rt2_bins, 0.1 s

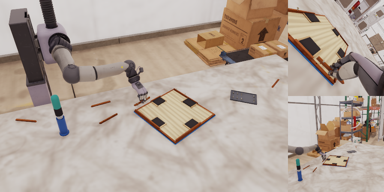R 432 -488 55, -1 1 -100, 34 -94 -1, 1, tips 13 30 105, 20 44 106, 6 44 106, -8 36 48. Base. Camera 78 -1500 914, 27 74 -61, 94 -34 0

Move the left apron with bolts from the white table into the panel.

0 128 128 127 128 128 128 255 128 128 128 128 128 128 128 128 128 128 128 128 128 128 128
